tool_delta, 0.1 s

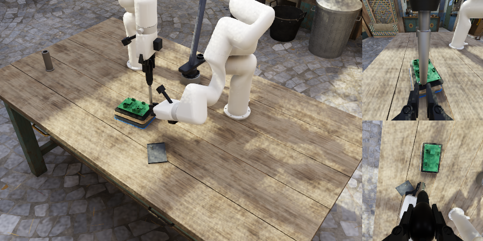R -128 777 1238, -1 100 0, 40 0 92, 34. L -110 978 1219, -66 38 65, 70 0 71, 13. Camera 1878, 0 65 76, 100 0 0

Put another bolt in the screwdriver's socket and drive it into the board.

R505508499500500490477 L499500500500500500499
